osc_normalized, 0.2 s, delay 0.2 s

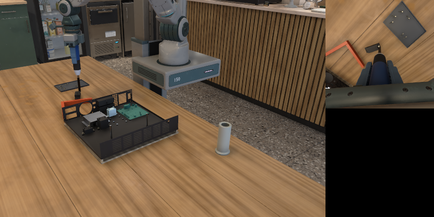R -117 -420 930, 0 0 -100, -77 63 0, 32. Base. Camera 1146 -868 1304, -72 54 -43, 59 81 0

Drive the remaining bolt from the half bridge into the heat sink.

[-0.006, -0.004, 0.020, 0.000, 0.000, 0.000, 1.00, 0.000, 0.000, 0.000]
